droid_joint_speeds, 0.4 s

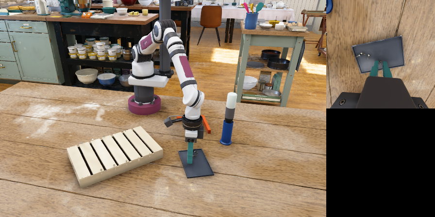R joints -37 54 79 -15 53 -72, 390 291 785, 1 0 -100, 100 10 1, 12. Camera 1113 360 1376, -86 -20 -47, -23 97 0

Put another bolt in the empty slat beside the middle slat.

[-0.04, -0.07, 0.09, -0.06, -0.09, 1.31, 0.85]
